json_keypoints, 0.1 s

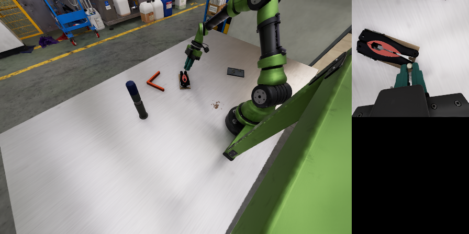R 469 -86 53, 8 39 -92, 98 -20 0, 11. Camera 29 451 532, 38 -38 -84, -70 -71 0
{"arm": {"points": [459.1, -133.2, 163.1, 453.6, -82.8, 53.3, 483.5, -88.8, 53.2]}}

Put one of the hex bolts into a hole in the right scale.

{"arm": {"points": [459.7, -133.0, 160.1, 459.2, -83.6, 50.3, 478.8, -87.6, 50.2]}}
